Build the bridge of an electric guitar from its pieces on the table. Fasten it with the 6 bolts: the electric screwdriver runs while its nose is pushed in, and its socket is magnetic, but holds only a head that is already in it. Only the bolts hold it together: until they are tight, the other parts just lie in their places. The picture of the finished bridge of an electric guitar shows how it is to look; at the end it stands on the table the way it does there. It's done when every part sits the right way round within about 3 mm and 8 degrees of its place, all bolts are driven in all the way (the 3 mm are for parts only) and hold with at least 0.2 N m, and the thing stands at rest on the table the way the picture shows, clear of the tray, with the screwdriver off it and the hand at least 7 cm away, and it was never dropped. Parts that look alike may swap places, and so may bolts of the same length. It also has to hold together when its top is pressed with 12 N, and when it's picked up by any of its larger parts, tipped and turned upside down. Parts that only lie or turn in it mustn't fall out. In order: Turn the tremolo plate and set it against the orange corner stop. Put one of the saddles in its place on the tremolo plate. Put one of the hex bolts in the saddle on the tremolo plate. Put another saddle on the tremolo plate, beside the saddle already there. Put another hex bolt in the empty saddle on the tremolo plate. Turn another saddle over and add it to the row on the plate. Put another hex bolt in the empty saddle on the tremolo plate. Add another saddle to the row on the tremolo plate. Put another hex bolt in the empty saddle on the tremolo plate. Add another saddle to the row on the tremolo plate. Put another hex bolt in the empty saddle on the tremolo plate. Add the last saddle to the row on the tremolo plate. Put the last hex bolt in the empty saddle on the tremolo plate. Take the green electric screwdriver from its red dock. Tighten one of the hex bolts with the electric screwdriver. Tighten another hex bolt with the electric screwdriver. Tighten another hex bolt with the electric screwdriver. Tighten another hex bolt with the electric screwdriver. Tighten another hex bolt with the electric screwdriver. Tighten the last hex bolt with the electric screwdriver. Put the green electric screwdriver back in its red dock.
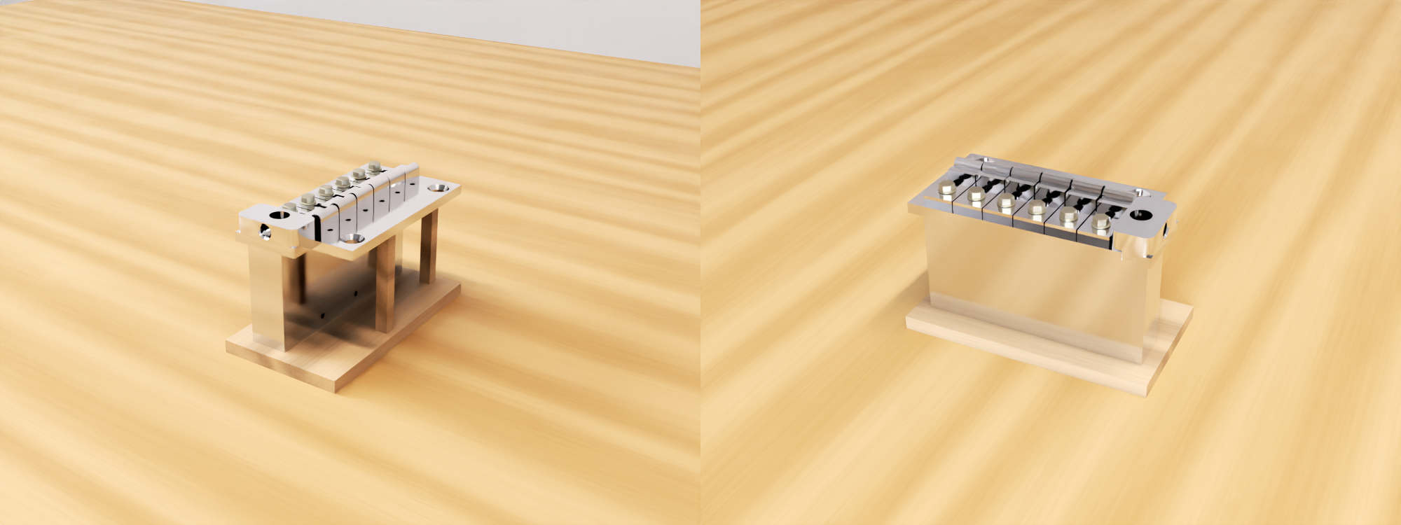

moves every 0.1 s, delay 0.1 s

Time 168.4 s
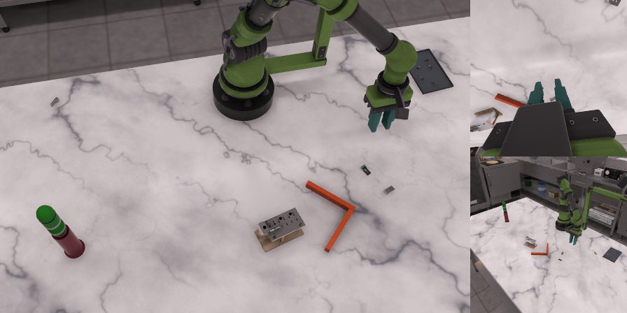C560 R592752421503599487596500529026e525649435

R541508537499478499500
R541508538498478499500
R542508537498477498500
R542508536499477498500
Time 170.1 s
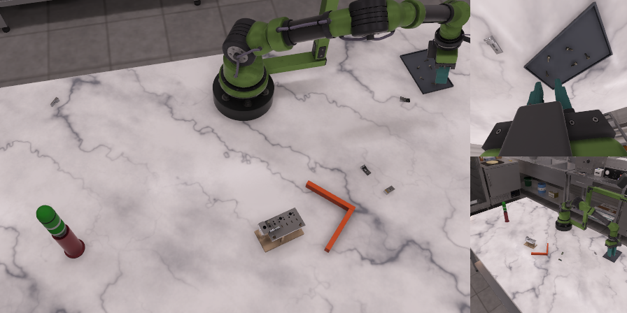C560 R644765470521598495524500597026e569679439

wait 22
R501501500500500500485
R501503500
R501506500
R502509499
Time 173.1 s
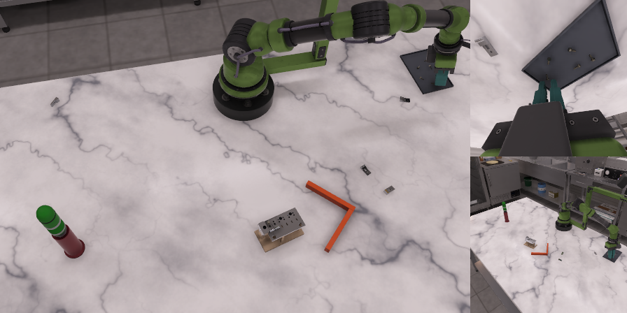C560 R645769470521598494525500597011e570682439

R501505500
R500503500e501506494
R500502500
hold
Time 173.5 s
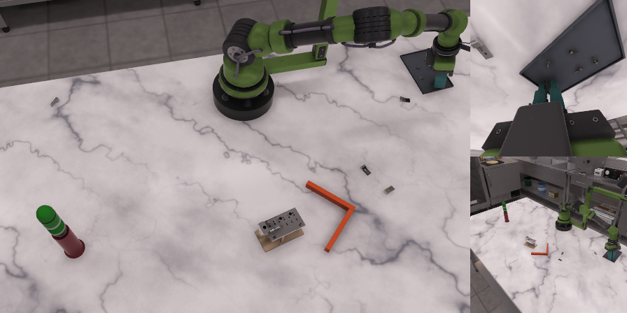C560 R645772470521598494525500597011e571685438

hold
R500501499500500500489
hold
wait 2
R500501500
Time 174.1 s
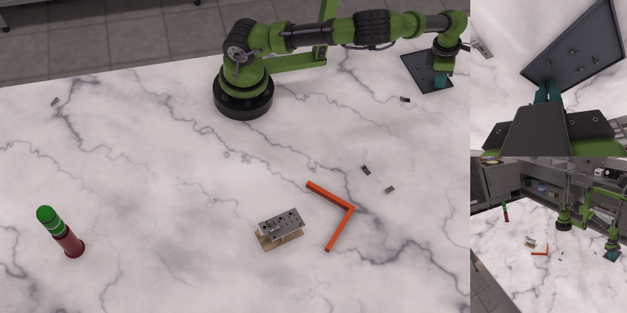C560 R645772470521598494525500597006e571685437

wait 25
R500498501
R500494500
R499488499
R497484497500502499500
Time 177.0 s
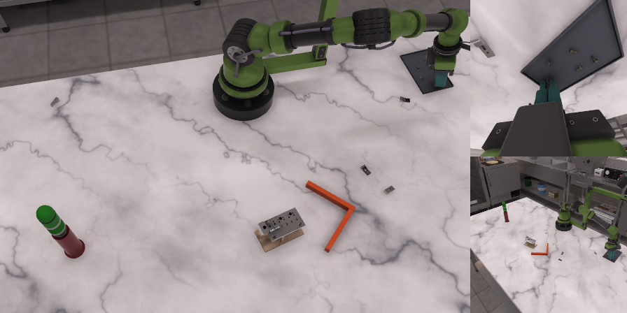C560 R645770470521598494525500597006e571684437

R493482490499506497500
R488482482499511496500
R480483472498516494500
R472485464496521492500
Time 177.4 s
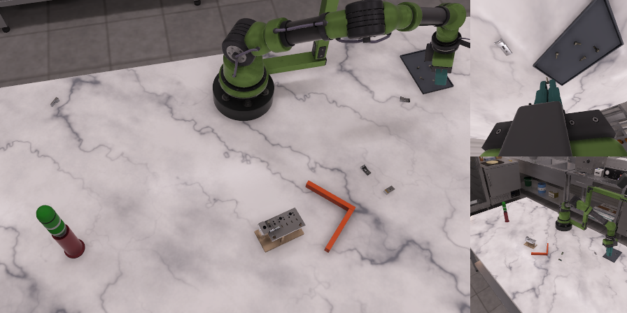C560 R641763464525596491537499593006e566677435

R467488459494524492500
R464490457494525492500e469471500
R462491457493525492500
R461491457492526493500
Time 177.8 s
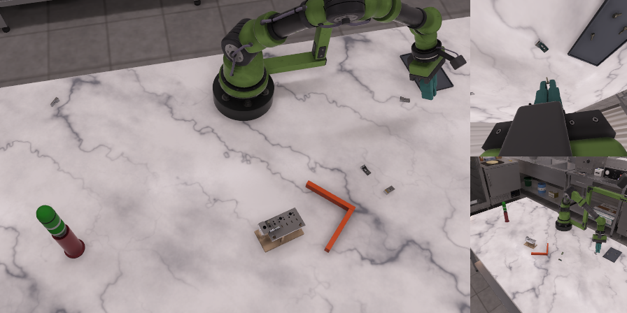C560 R627758446531591473567499574006e552663434

R460490457491526494500
R460490457490527495500
R459491458489527495500
R457492459489527496500
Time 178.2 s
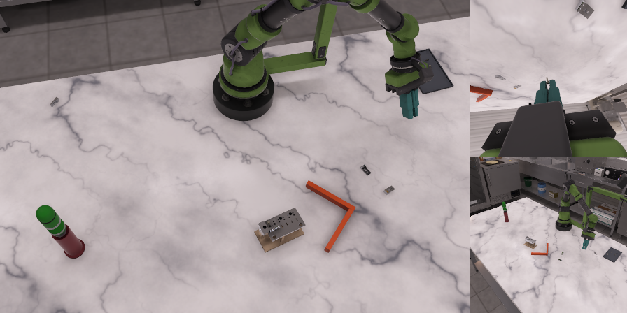C560 R610753427524583449590500543006e541654438

R455493461489526498500
R453494462489526499500
R451495463488527500500
R450497465488527501500e501502494
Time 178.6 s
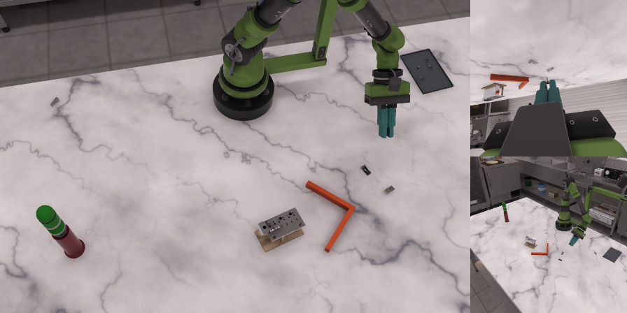C560 R590750410504572431600500506006e537651441

R449497467488526502500
R448497469489526503500
R448498470489527504500
R448500471489527505500
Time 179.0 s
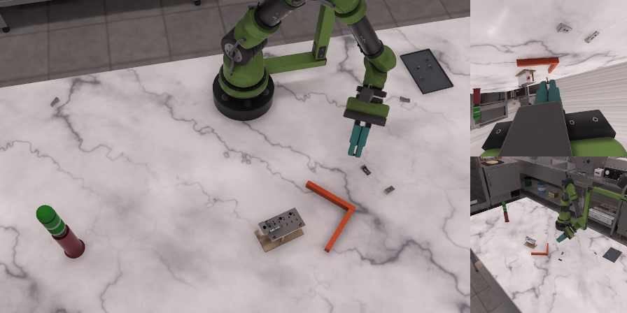C560 R568749395473559424594500466006e537652439

R448501473490526506500
R447501475491526507500
R446501478492526508500
R447501480492525508500
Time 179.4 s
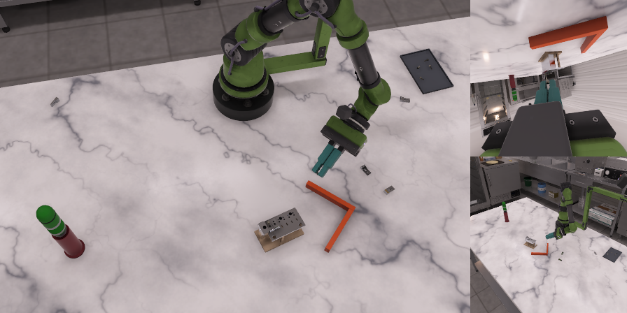C560 R545749383439544434573501432006e541656432

R452501483494522508500
R459502486495519507500e500513478
R471502490497514505500
R482502494498508503500
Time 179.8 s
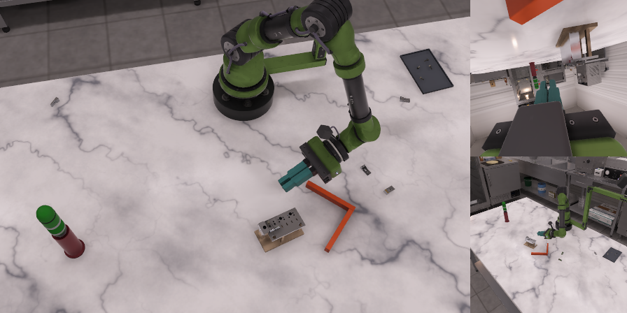C560 R525750376417531454548500412006e543662423

R491501497499504502500
hold
hold
hold
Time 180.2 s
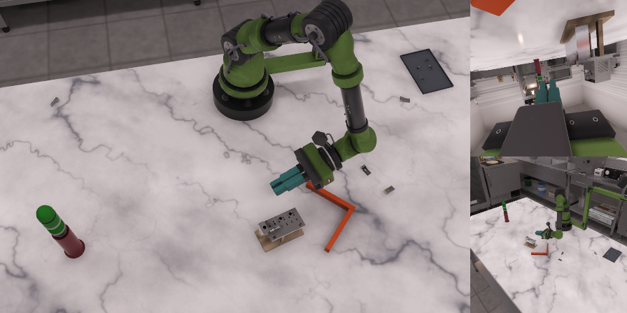C560 R522750375414529458544500410006e543665420

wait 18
R500500497
R499500490
R497500482
R496501474
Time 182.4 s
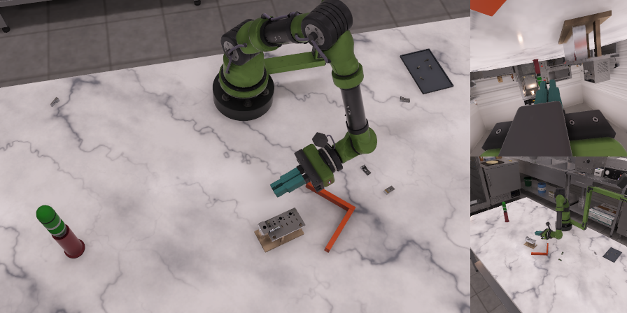C560 R522750373414529458544500410006e543665419

R497502469
R498503471
R498504478
R499506488
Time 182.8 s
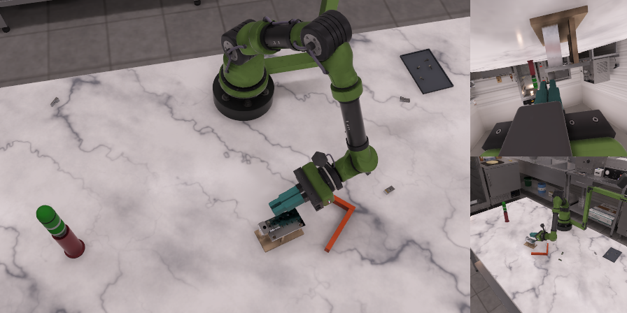C560 R521751361414529459543500410006e543668415

R499506496
R500505499
R500504499499500501500
R500502500499500502500
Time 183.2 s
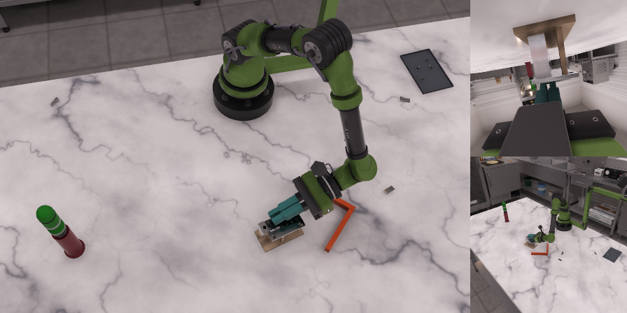C560 R520754358414529458544500410006e543671413

R500501500499500503500
R500500500498500504500
R500500500497499506500
R500500500496499508500
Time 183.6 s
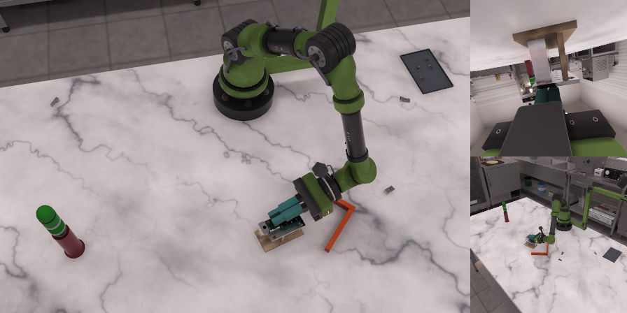C560 R520754358412524458543500410006e546673412

R501500501495500510500
R502500502495500511500
R502501502495500511500
R501501502496500509500
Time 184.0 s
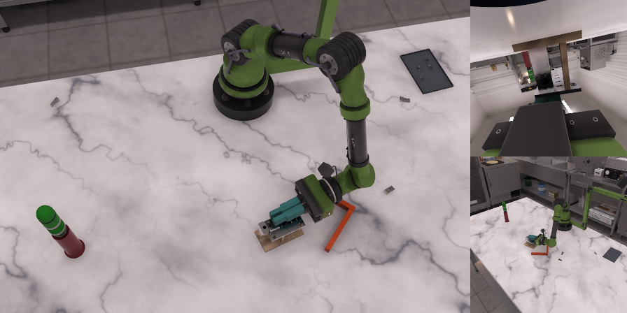C560 R521754358411508456544500410006e552680412

R501501501497501506500
hold
hold
hold
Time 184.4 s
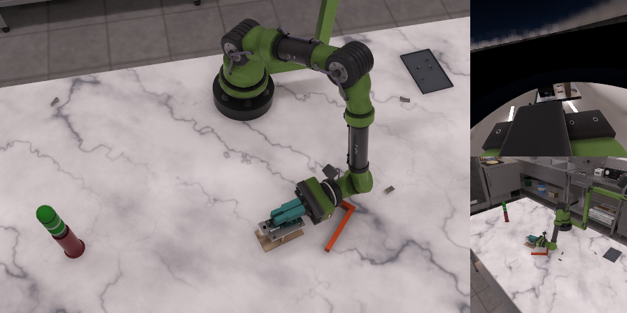C560 R521754358410498456544500410006e557685413

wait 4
R500500500500500500515
R500500500500500500504
hold
hold
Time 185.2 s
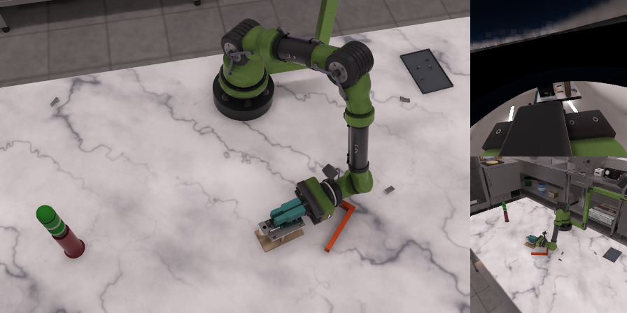C560 R521754358410498456544500410014e557685413

R501501499
hold
hold
hold
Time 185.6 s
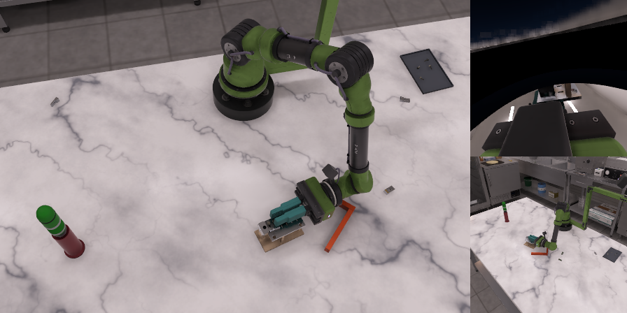C560 R521754358410498456544500410010e557685413

hold
R500498500
R501497500
R503495500e497496500
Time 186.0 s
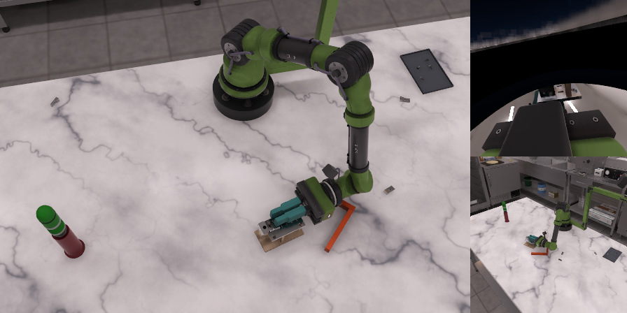C560 R521754359410498456544500410010e557685413

R505493502500500500529
R508492504
R512493506
R514494507
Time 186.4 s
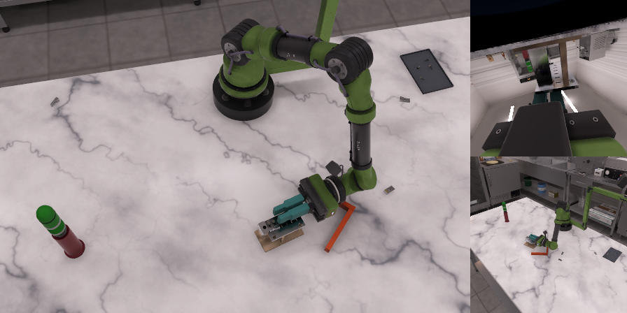C560 R524752359410498456544500410018e556683414

R514495507
R512496505
R508497504
R503498502
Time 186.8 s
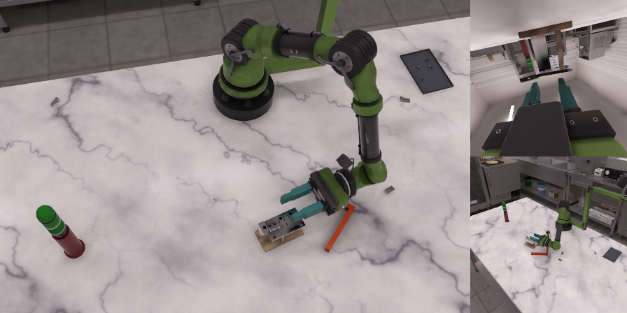C560 R529750362410498456544500410039e559682417

hold
R500500500
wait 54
R501500500
R503501502501502497500
R506502503503504494500
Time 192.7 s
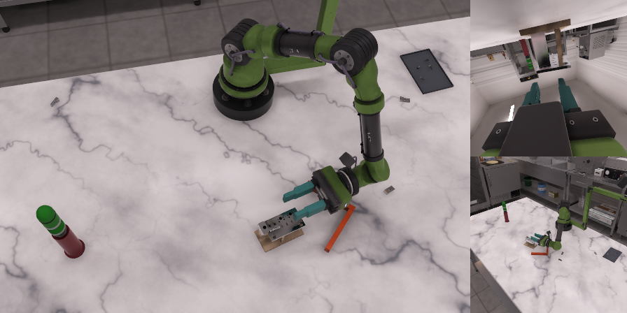C560 R530749363410498456544500410039e559682418

R511503503504508490500
R516504505505511486500
R520505507506514482500
R524506509506515479500
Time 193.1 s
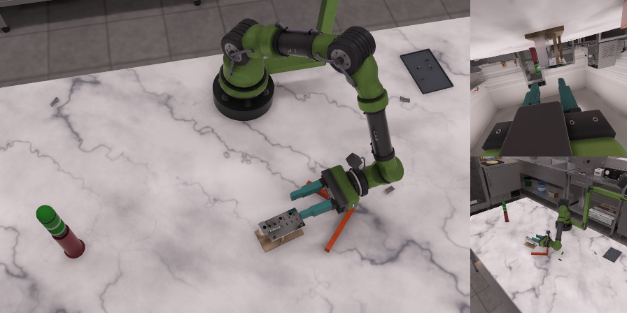C560 R535750364407514467533500406039e557680417

R526507509504516477500
R527507509503516477500
R527506508502516477500
R527506508501516477500
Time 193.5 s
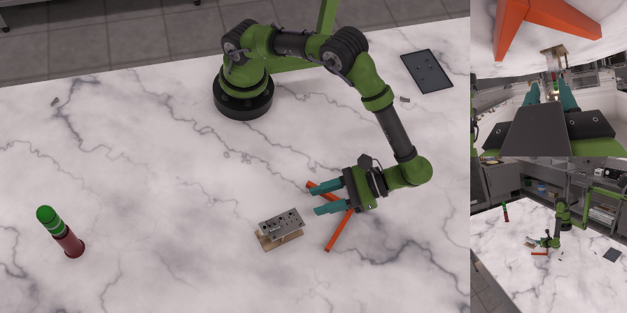C560 R546753369412546491510500401039e552678414

R528507508499516478500e483496489
R528507507498516478500
R528507506496517477500
R529507506495517477500
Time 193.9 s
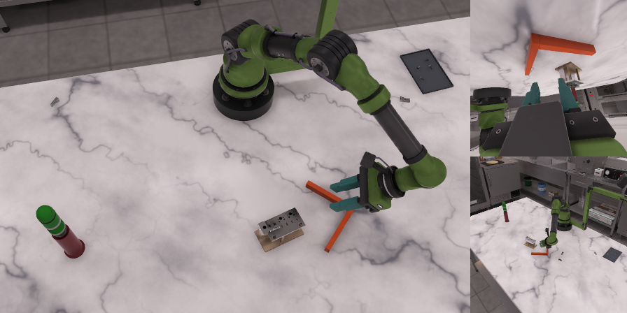C560 R558756372432573510486500401039e545676410

R529507505493516478500
R530508504492516479500
R530509504491516479500
R530508503490516479500
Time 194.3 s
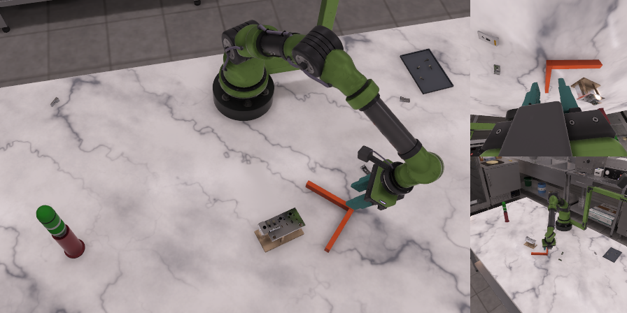C560 R571759375463592515462500408039e538671408

R530507502488516480500
R530507501487516481500
R530507501486516482500
R529506500485516482500
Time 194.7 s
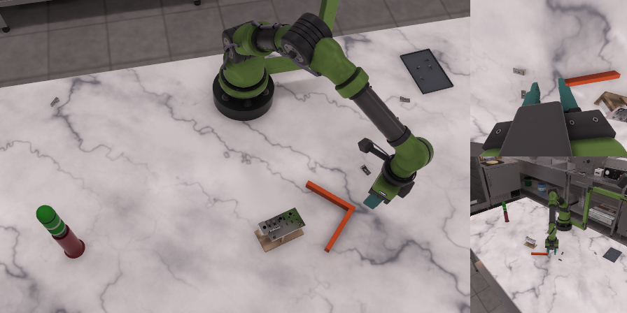C560 R584763376494600504441500419039e532665411

R529506499484516483500
R527506498483516485500
R524506499484514487500
R520504499487512490500
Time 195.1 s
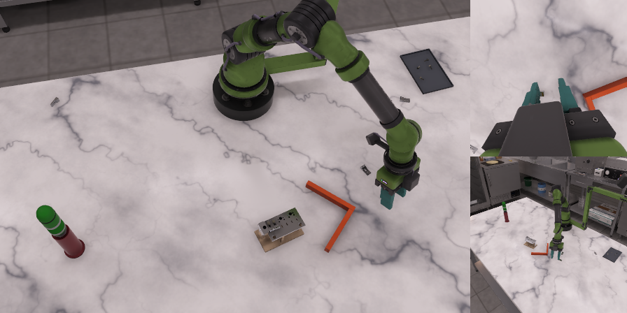C560 R596766376516596479423499436039e535661419

R514503500490509493500
R509501500493506495500
hold
hold
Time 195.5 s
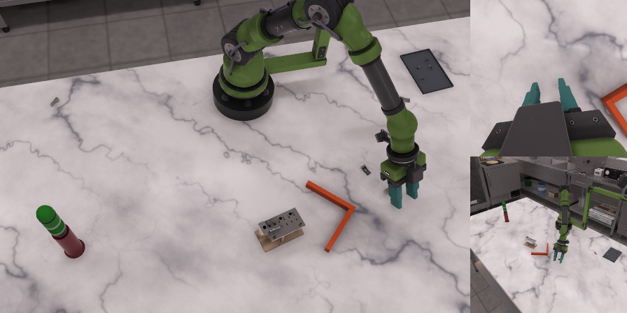C560 R603767376523590462415500448039e544660429

hold
hold
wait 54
R499501502502500501500
R497501506505499503500
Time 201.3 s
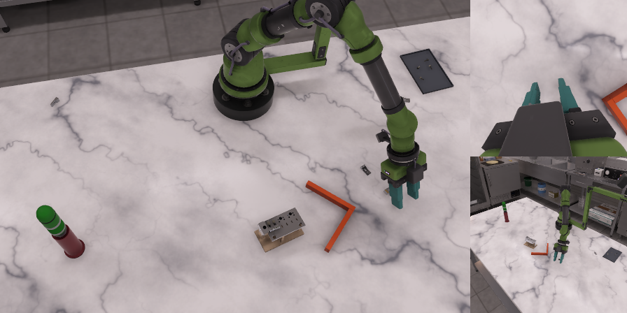C560 R603767376523589462415500448039e545660429

R493501511510498506500
R489502516514497509500
R487504520517497511500
R487506523519497512500
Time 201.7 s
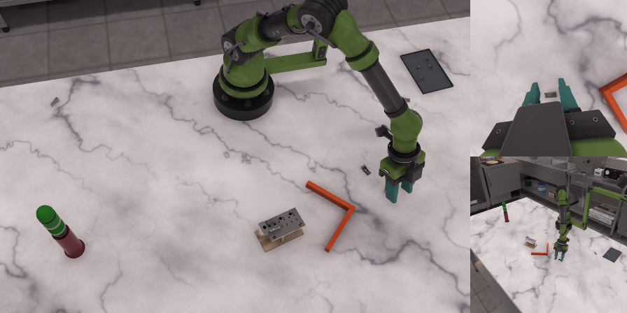C560 R599768381514596478416500445039e540661423

R489508519516497510500
R491510514512497508500
R494510509507498505500
R497509504
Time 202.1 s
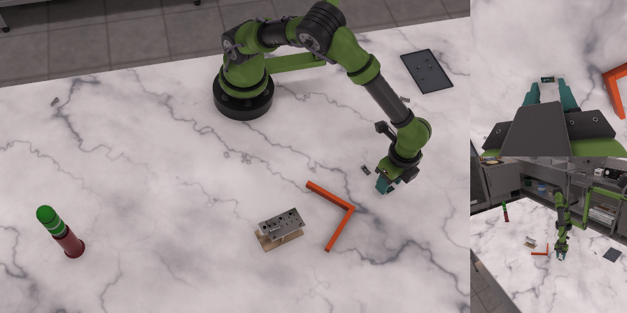C560 R595771389501600499419500442039e540665417

R499507501501500501500
R500505500500500500461
R500502499500500500500
R500501500
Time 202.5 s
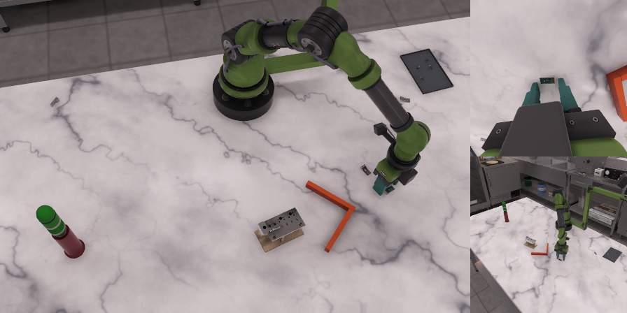C560 R594774389500600500419500442039e541666415

hold
hold
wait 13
R499500500
R499498500502502501500
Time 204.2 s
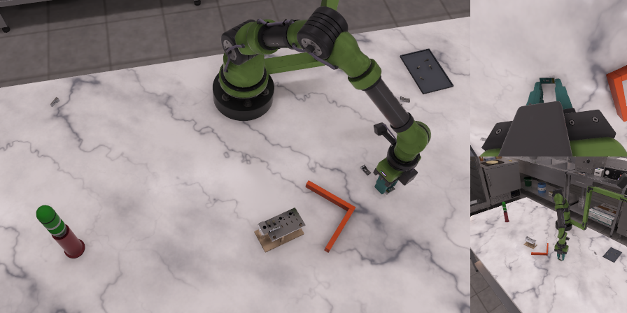C560 R595774389500600501419500442027e541667415

R500495500505505503500
R500495500509509506500
R500496500513513508500
R499497499517517508500
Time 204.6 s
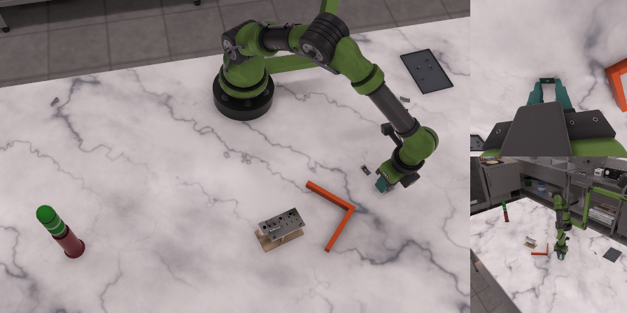C560 R594772389494599511413500450027e542669414

R499497499519519508500
R500498500521520507500
R502498500522520505500
R502497499523520504500
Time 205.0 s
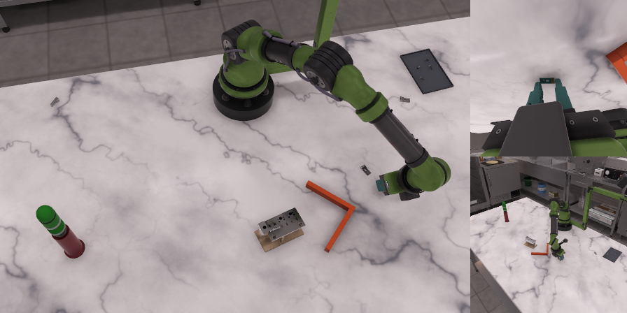C560 R594771389490590542403500477027e545679406

R503496500523520502500
R504496500523520500500
R505495499523520499500
R505495498522519497500
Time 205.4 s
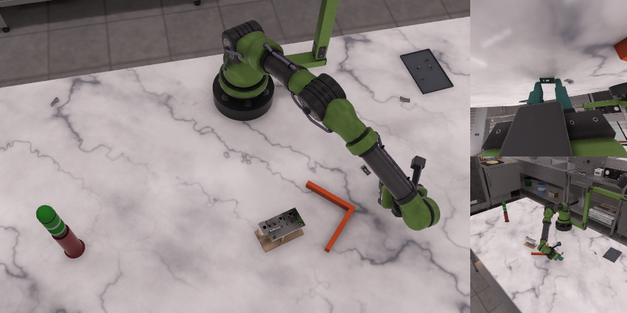C560 R596769389505571571400500507027e543693397

R505496497521519495500
R504497496519518495500
R504498496516514495500
R503500497511510496500
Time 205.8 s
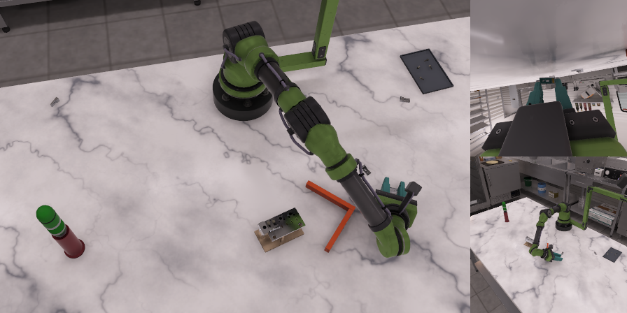C560 R598767387530546584406500534027e536702391

R502503498506506497500
R501503500503503499500
R500503500
hold
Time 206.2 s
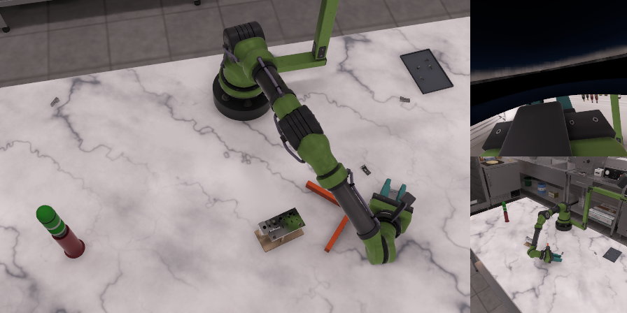C560 R599768387538537585409499541027e534707388

R500501500
hold
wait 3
R500500500500500500514
R500500500500500500512
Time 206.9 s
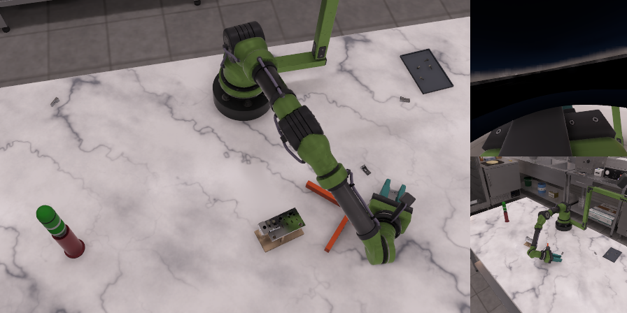C560 R599768387538537585409499541027e534707388

hold
hold
hold
R500498500
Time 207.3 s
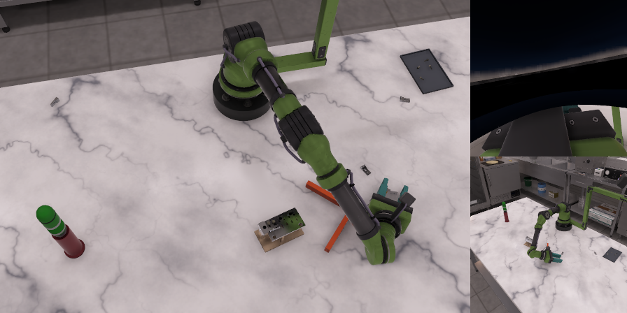C560 R599768387538537585409499541039e534707388

R499496500
R499494500499500500500
R500492500498500500500
R500492500495500502500
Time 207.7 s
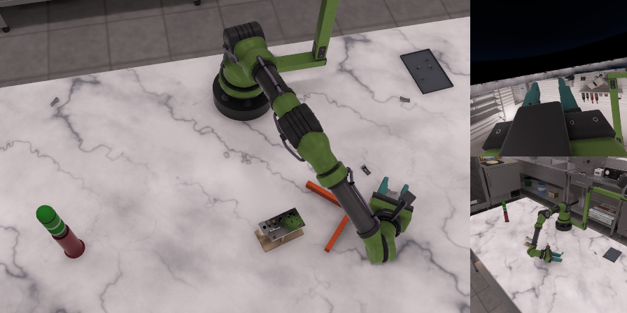C560 R599766387538538584409500541039e533705389

R500493499491500505500e498478505
R500497498486500507500
R499501497482500508500
R498502496479500509500
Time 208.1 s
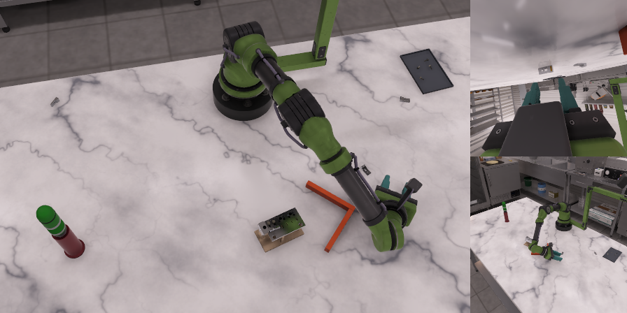C560 R599764386535554577409500541039e533696391

R498503496478500510500
R498502495478500511500
R498502495478500511500
R498501495478500510500
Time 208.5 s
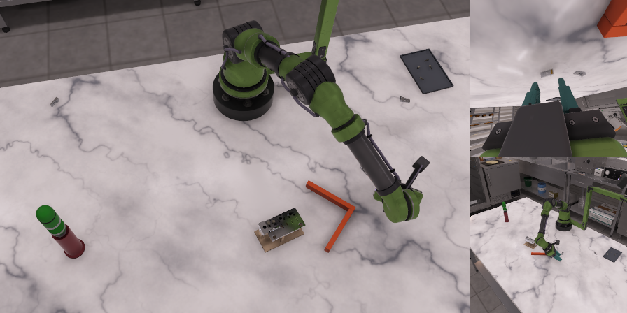C560 R598765384525580554409500541039e536681399

R497501495478500511500
R497501494478500511500
R497501494478500510500
R498500495480500509500
